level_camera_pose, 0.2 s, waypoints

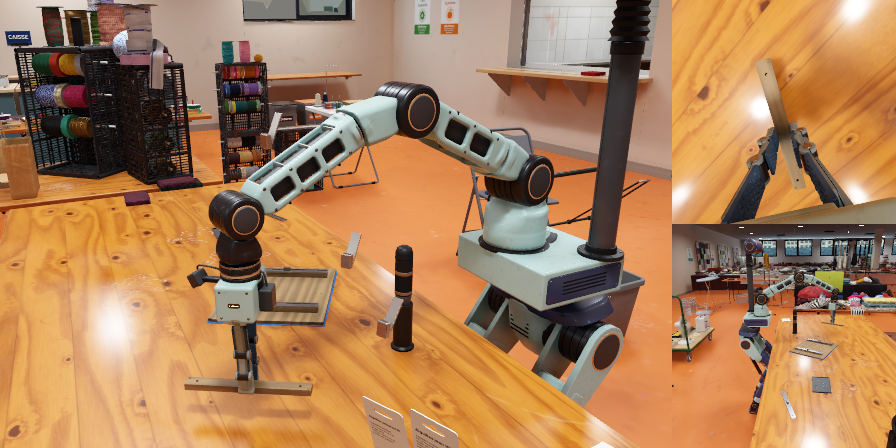R -154 541 847, 0 100 0, 11 0 99, 20. Base. Camera 620, -1 31 95, 100 2 0
R462635462500600500511500599020 B500500500

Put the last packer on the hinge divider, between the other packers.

R462634462499600500511500599000
